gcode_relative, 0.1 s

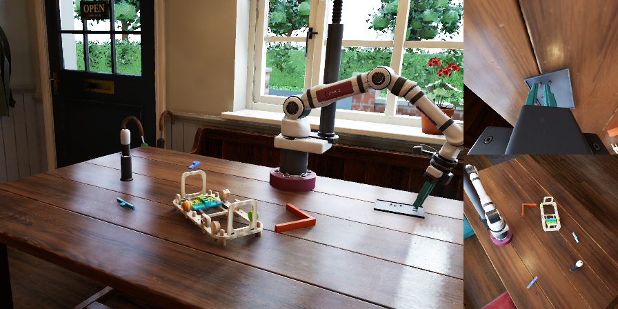R 22 433 27, -11 -32 -94, 95 -32 0, 12. Camera 1375 488 471, -85 -46 -24, -49 87 3

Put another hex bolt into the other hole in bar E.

G91 G1 X-0.2 Y-1.3 Z-2.5 A0.1 B0.0 C-0.3 S12.0
